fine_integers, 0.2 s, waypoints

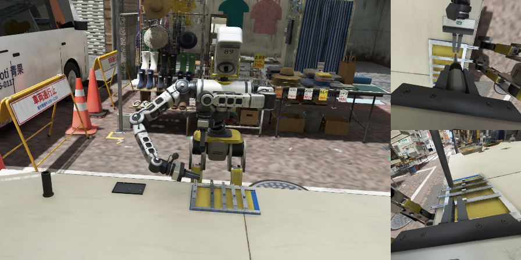R 411 -119 846, 1 97 -25, 100 -1 -1, 7. L 411 -104 1027, 0 -1 -100, -99 13 0, 30. Base. Camera 1835 -142 1608, -94 0 -34, -2 100 5
41085,-11926,84639,-13992,-13807,-10795,736,41086,-10383,102739,20641,-23594,27,2991,0,0,0

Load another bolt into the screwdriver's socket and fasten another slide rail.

40978,-16297,85269,-15163,-13293,-9910,868,39593,-8534,102803,16913,-26393,37,0,-3,2,0
